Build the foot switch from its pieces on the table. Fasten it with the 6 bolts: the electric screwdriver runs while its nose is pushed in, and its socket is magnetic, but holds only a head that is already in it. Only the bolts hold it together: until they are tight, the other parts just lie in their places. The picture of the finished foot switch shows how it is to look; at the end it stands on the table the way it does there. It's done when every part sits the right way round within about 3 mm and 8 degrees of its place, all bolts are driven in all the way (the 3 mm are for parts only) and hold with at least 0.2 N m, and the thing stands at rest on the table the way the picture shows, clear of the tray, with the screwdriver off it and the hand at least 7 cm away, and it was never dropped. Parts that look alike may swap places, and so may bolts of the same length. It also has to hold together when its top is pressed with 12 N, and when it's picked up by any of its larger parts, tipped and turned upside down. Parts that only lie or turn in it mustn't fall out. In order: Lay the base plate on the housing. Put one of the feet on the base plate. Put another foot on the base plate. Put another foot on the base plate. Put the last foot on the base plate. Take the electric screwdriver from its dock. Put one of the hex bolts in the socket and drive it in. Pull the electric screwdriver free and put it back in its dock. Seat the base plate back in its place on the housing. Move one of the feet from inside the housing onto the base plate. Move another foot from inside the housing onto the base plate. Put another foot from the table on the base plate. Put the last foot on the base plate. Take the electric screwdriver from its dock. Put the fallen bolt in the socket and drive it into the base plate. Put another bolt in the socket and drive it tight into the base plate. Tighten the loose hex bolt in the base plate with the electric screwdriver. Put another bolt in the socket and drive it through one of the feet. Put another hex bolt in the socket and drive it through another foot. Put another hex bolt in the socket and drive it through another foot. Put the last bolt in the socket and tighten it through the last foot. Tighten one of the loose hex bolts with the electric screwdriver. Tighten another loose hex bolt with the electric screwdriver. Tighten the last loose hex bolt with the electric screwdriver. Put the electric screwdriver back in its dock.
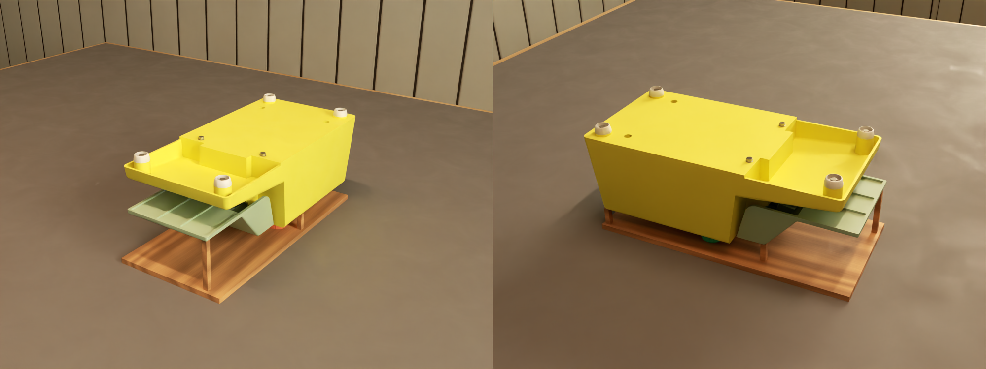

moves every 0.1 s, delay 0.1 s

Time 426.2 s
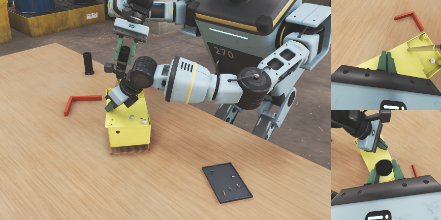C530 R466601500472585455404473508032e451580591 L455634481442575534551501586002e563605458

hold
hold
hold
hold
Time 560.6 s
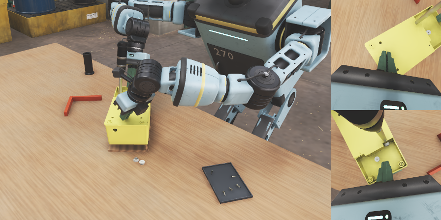C530 R469634519487589456404500529000e450583616 L469635469460583540571500570002e566601453

hold
hold
hold
hold
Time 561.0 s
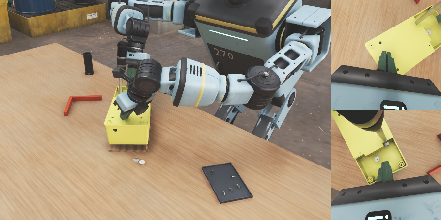C530 R469634519487589456404500529000e450583616 L469635469460583540571500570002e566601453

hold
hold
R499503500
R499506500
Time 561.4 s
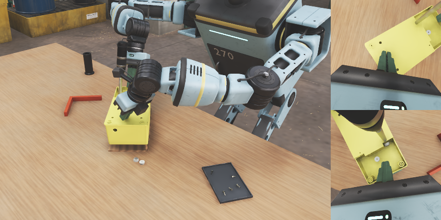C530 R469634519487589456404500529000e450583616 L469635469460583540571500570002e566601453

R500508500
R500509499
R500508499
R499507500
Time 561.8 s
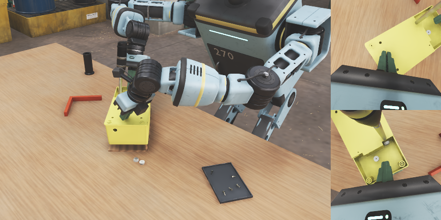C530 R469637520487589456404499528000e450585616 L469635469460583540571500570002e566601453

R499505500
R499504499
R499504499
R499504500
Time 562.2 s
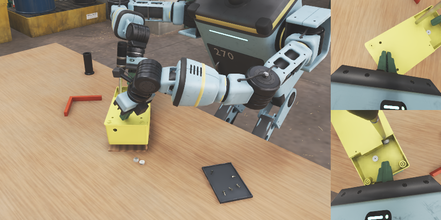C530 R469639519487589456404499529000e450586616 L469635469460583540571500570002e566601453

R499504500
R499505500
R499506500
hold
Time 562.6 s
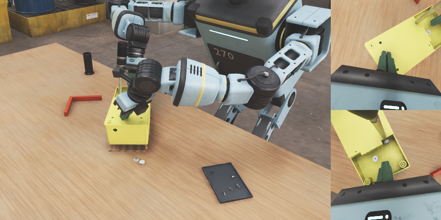C530 R469639519486589456404499528000e450586616 L469635469460583540571500570002e566601453

hold
hold
hold
hold
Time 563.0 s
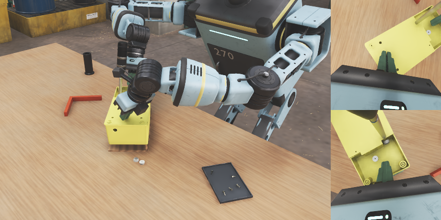C530 R469639519486589456404499528000e450586616 L469635469460583540571501570002e566602453

hold
L500507500
L500505500
L500503500
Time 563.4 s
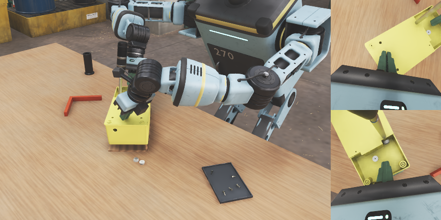C530 R469639519486589456404499528000e450586616 L469635469460583540571500570002e566601453

L500500500
L500496500
L499490500
L499487500
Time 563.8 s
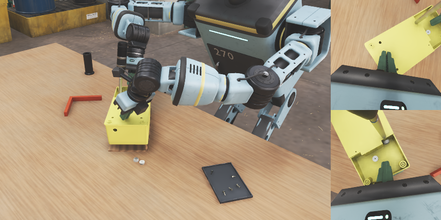C530 R469639519487589456404500528000e450586616 L469634469461583540571500570002e566601453

L499488500
L499493500
hold
hold
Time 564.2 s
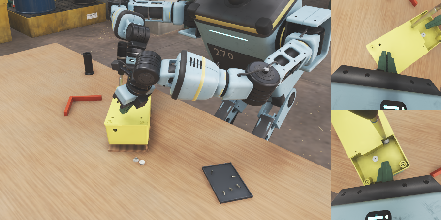C530 R469639519486589456404500528000e450586616 L469629469461583540571500570002e566598453

L500501499
hold
hold
L499501500
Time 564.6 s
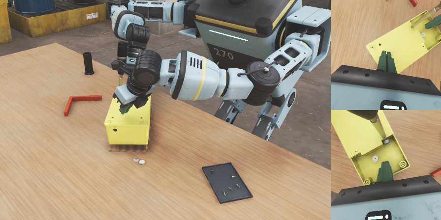C530 R469639519487589456404500528000e450586616 L469629469461583540571500570002e566598453

hold
L499500500
L500497500500499500500
L500492501500498501500
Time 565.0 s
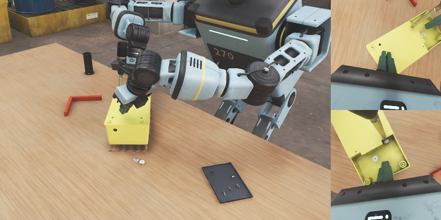C530 R469639519487589456404500528000e450586616 L469629469461583540571500570002e566598453

L501485504500496502500
L503477509499493503507
L506469516499489505500
L508464521499485507530
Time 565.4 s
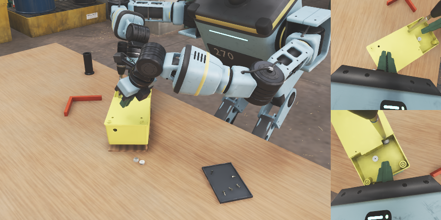C530 R469639519487589456404500528000e450586616 L470623471456582536567502575008e568596451

L510462526500483508500
L511463529501483509540
L511465531501483510530
L511466534501482510521
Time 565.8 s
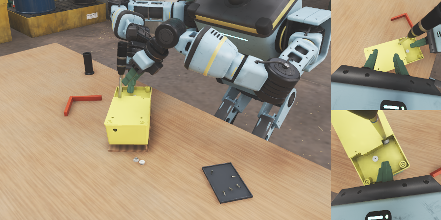C530 R469639519486589456404499528000e450586616 L474607482440576523546510588051e576592445

L510468536502482510500
L508471537502483511500
L502476535502485511500
L497482532503487510500
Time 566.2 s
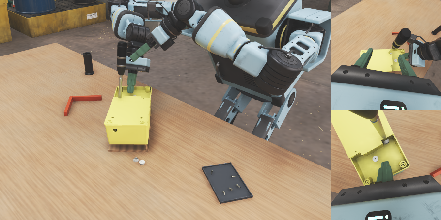C530 R469639519486589456404500528000e450586616 L479592497424565506519514597072e574585446

L492489524502490507500
L490496516501494505500
L491500508501497503500
L493503502
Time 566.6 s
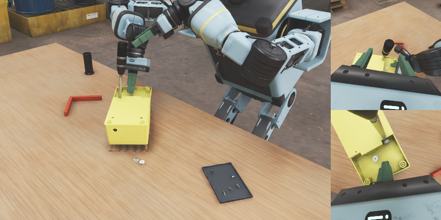C530 R469639519487589456404500528000e450586616 L476587508417555495503513599072e566582452

hold
hold
L499500500
hold
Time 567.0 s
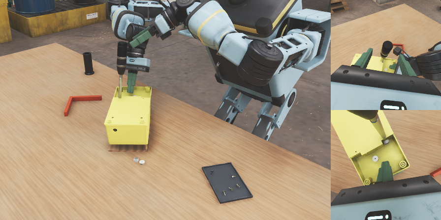C530 R469639519486589456404500528000e450586616 L475587509416554495502512599072e565583453

hold
hold
hold
hold
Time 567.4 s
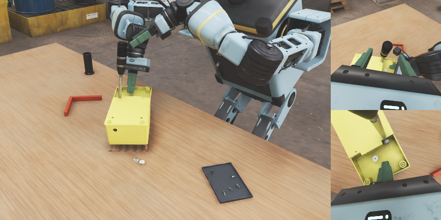C530 R469639519487589456404500528000e450586616 L475587509416555495502512599072e565583453

hold
hold
hold
hold
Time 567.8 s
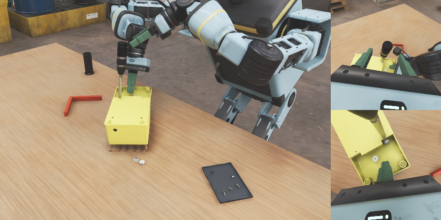C530 R469639519487589456404500528000e450586616 L475587509416555495502512599072e565583453

hold
hold
hold
hold
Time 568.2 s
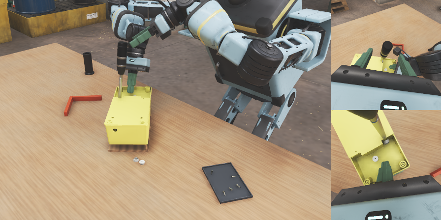C530 R469639519487589456404500528000e450586616 L475587509416555495502512599072e565583453

hold
hold
hold
hold
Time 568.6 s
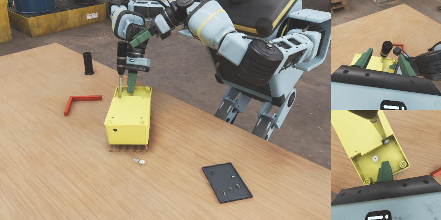C530 R469639519487589456404500528000e450586616 L475587509416555495502512599072e565583453

hold
hold
hold
hold
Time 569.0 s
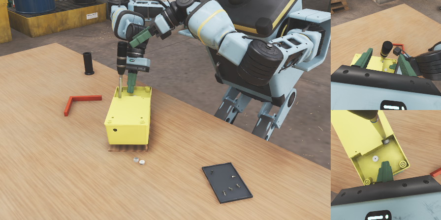C530 R469639519487589456404500528000e450586616 L475587509416555495502512599072e565583453

hold
hold
hold
hold
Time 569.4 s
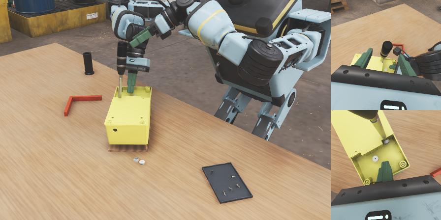C530 R469639519487589456404500528000e450586616 L475587509416555495502512599072e565583453

hold
hold
R500507500
R500508500
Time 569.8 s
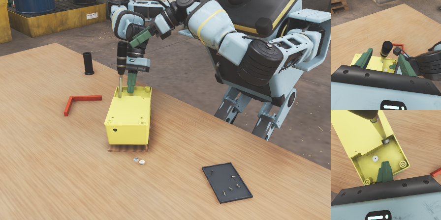C530 R469639519487589456404500528000e450586616 L475587509416555495502512599072e565583453

R499509500
hold
R499510500
hold
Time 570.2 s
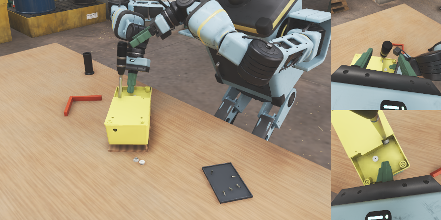C530 R469639519486589456404499528000e450586616 L475587509416554495502512599072e565583453

hold
hold
hold
hold
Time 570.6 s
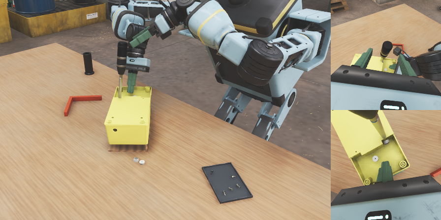C530 R469639519486588455404499528000e450586616 L475587509416554495502512599072e565583453

hold
hold
hold
hold
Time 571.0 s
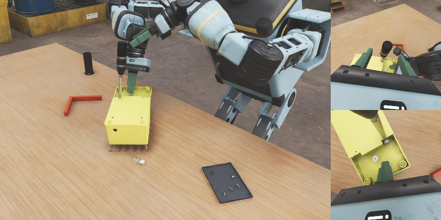C530 R469639519486588455404499528000e450586616 L475587509416554495502512599072e565583453

hold
hold
hold
hold
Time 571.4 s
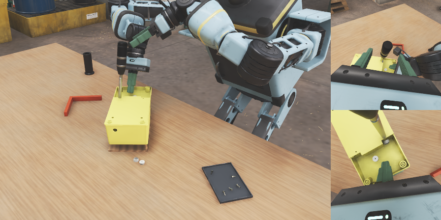C530 R469639519486588455404499528000e450586616 L475587509416554495502512599072e565583453

hold
hold
hold
hold
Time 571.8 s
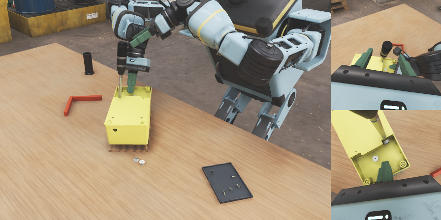C530 R469639519486588455404499528000e450586616 L475587509416554495502512599072e565583453

hold
hold
hold
hold
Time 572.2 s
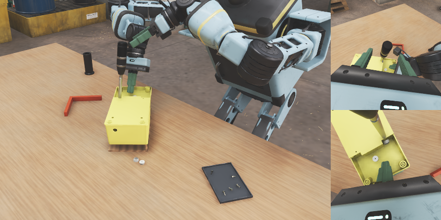C530 R469639519486588455404499528000e450586616 L475587509416554495502512599072e565583453

hold
hold
hold
hold
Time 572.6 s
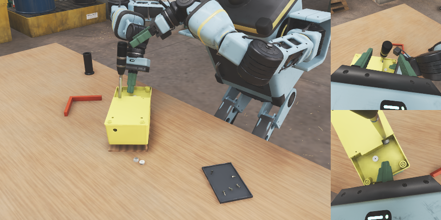C530 R469639519486588455404499528000e450586616 L475587509416554495502512599072e565583453

hold
hold
hold
hold
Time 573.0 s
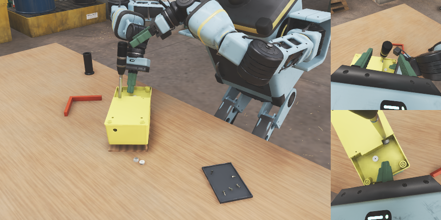C530 R469639519486588455404499528000e450586616 L475587509416554495502512599072e565583453

hold
hold
hold
hold
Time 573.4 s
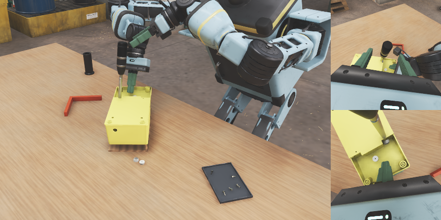C530 R469639519486588455404499528000e450586616 L475587509416554495502512599072e565583453

hold
hold
hold
L497502499500500500497
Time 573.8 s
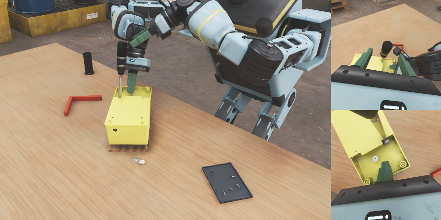C530 R469639519486588455404499528000e450586616 L475587509416554495502512599072e565583453

L494504499500502500507
L491506499499504500495
L487508499499506500500
L484510499499506500500
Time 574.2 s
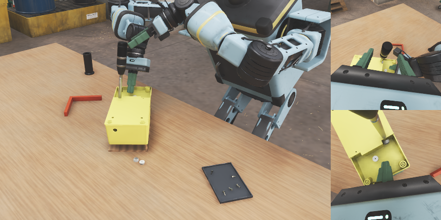C530 R469639519486588455404499528000e450586616 L473588509416554497505513599064e565584453

L483511499499504500500
L483510500
L483509501500501500500
L485509500500501500503
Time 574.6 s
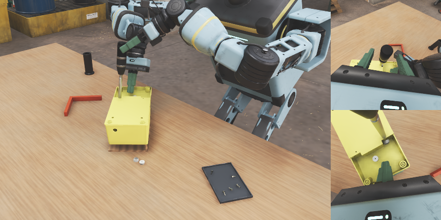C530 R469639519486588455404499528000e450586616 L466592509416554501511514598064e563586455

L488509499
L491507499500500500496
L494504500
hold
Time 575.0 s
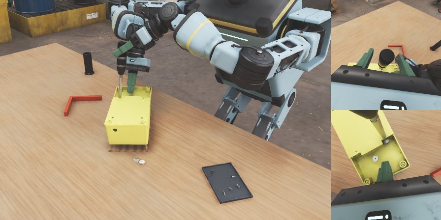C530 R469639519486588455404499528000e450586616 L461596509416554502512514598063e561588457

L498501499
hold
hold
hold
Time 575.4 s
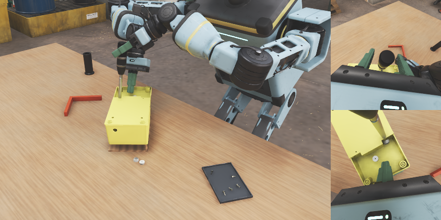C530 R469639519486588455404499528000e450586616 L461596509416554502512514598062e561588457

hold
hold
hold
hold
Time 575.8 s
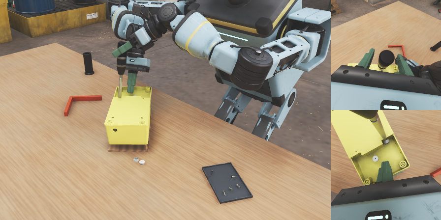C530 R469639519486588455404499528000e450586616 L461596509416554502512514598062e561588457

hold
hold
hold
hold
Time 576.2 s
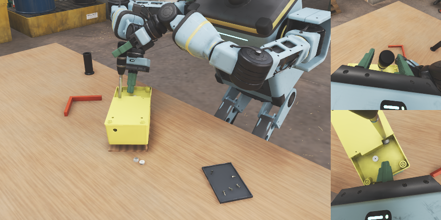C530 R469639519486588455404499528000e450586616 L461596509416554502512514598062e561588457

hold
hold
hold
hold
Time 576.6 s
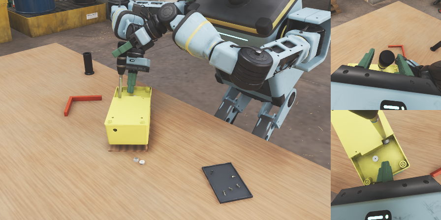C530 R469639519486588455404499528000e450586616 L461596509416554502512514598062e561588457

hold
hold
hold
hold
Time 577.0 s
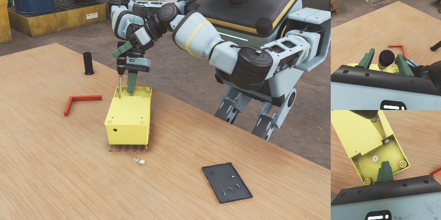C530 R469639519486588455404499528000e450586616 L461596509416554502512514598062e561588457

L499501500501500500460
L499501500501500500460
L499500499500500500460
hold
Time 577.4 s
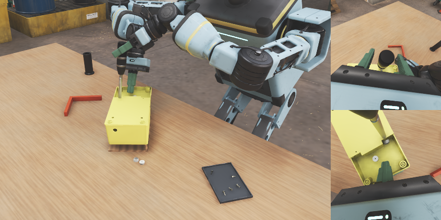C530 R469639519486588455404499528000e450586616 L461596510416554503512514598062e561589457

L499501499
L499501499500500500460
L499501499500500500462
hold
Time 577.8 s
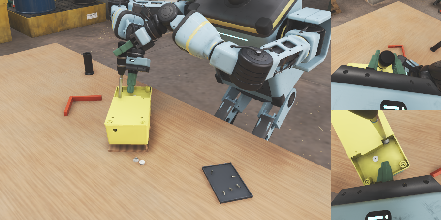C530 R469639519486588455404499528000e450586616 L461596509416554502512514598033e561589457

hold
hold
hold
hold
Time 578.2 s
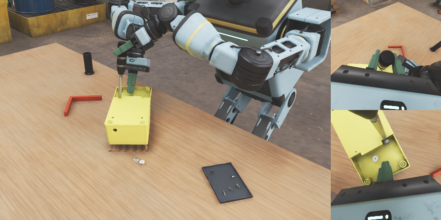C530 R469639519486588455404499528000e450586616 L461596509415553502512514598033e561589457

hold
hold
hold
hold
